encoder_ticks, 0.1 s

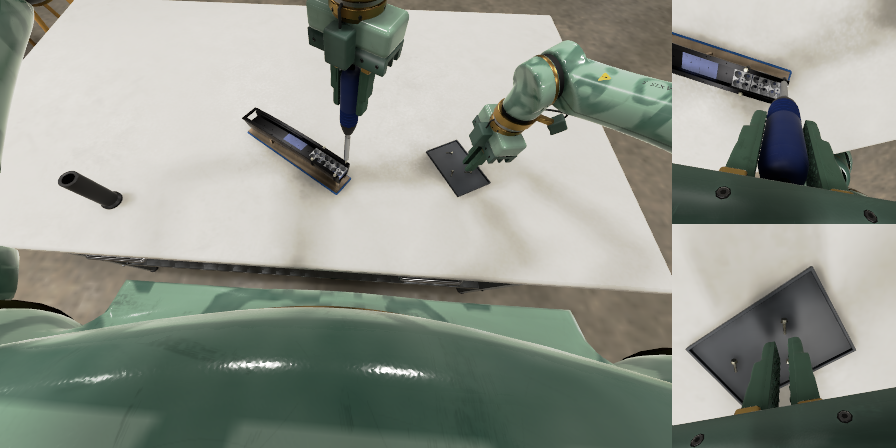R joints 89 54 -92 97 -128 94 99, 516 -298 40, -1 0 -100, -99 -14 1, 10. L joints 114 12 -91 92 138 -110 86, 479 1 227, 0 0 -100, -50 -86 0, 32. Torso joints 242. Base. Camera 164 3 490, 36 2 -93, 7 -100 0
3057,2660,1002,3157,595,3118,3169,10,3350,2188,1009,3097,3614,792,3022,32,242,0,0,2048

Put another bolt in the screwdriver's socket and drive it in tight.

3057,2660,1002,3157,595,3118,3169,10,3351,2187,1009,3096,3616,791,3022,0,242,0,0,2048
